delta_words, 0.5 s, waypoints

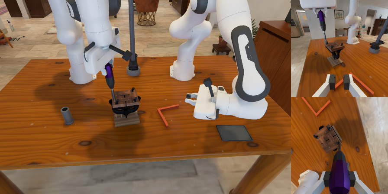R -143 332 585, 6 100 4, -33 6 -94, 32. L 195 471 578, -93 8 35, 36 0 93, 15. Camera 669, 1 63 78, 100 -1 0

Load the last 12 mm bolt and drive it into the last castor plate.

R down 10 close 9 L right 0
